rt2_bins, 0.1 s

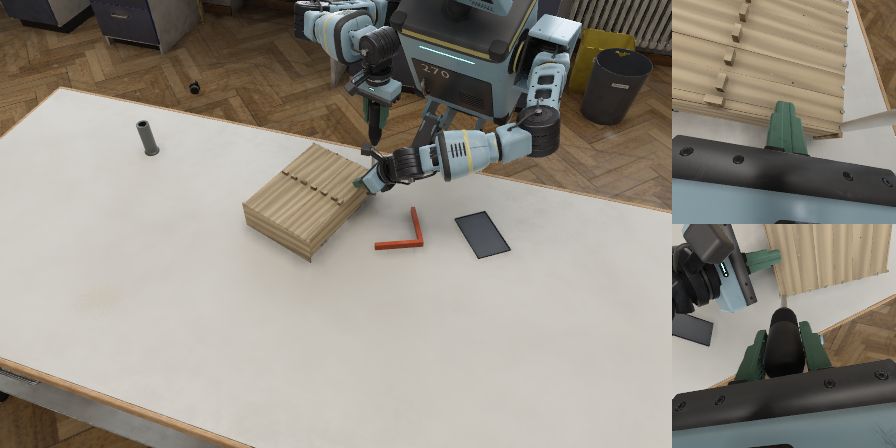R 506 -35 273, 0 0 -100, -6 -100 0, 36. L 584 -36 110, -4 -70 -71, -100 5 1, 0. Base. Camera 1453 501 1107, -54 -38 -75, -56 83 -2

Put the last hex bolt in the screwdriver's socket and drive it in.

0 127 128 127 128 128 128 255 128 128 128 128 128 128 255 128 128 128
